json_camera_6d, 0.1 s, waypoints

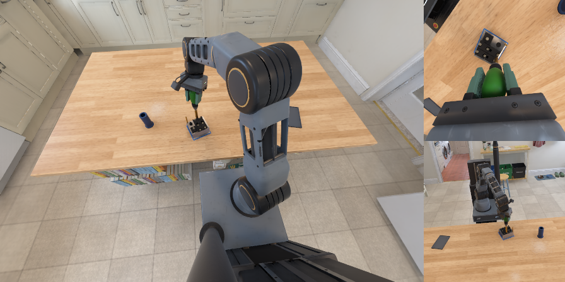R -79 -186 619, -11 66 74, -91 -37 19, 34. Base. Camera 653, 0 -47 -88
{"arm": {"position": [-0.079, -0.186, 0.619], "rotation": [-0.400, 0.653, -0.643, -0.910, -0.369, 0.191], "gripper": 0.034}, "base": [0.000, 0.000, 0.000]}

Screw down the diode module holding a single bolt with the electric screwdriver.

{"arm": {"position": [-0.086, -0.182, 0.617], "rotation": [-0.399, 0.652, -0.645, -0.910, -0.368, 0.191], "gripper": 0.000}, "base": [0.000, 0.000, 0.000]}
